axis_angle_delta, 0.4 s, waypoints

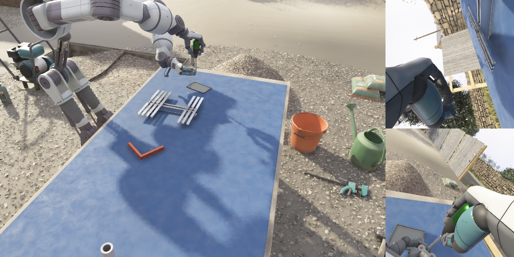R 737 190 291, 13 15 -98, 57 80 19, 21, tips 21 36 153, 33 76 155, 8 77 154. L 744 191 163, 95 26 -17, -30 91 -28, 0, tips 24 -51 133, 28 -65 135, 9 -55 84. Base. Camera 1231 -1426 968, -24 77 -59, 95 31 2

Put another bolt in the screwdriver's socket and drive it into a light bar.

right position: 0.0 0.0 0.1; rotation: 0.00 -0.02 1.00 14.0; gripper: 0.6; thumb: 0.3 2.9 -1.0; index: -0.2 -1.6 -0.6; middle: 0.1 -1.1 -0.5
left position: -0.1 0.0 0.1; thumb: 0.0 -0.4 -0.2; index: 0.0 0.3 -0.2; middle: 0.0 0.0 -0.1
base: 0.0 0.0 0.0
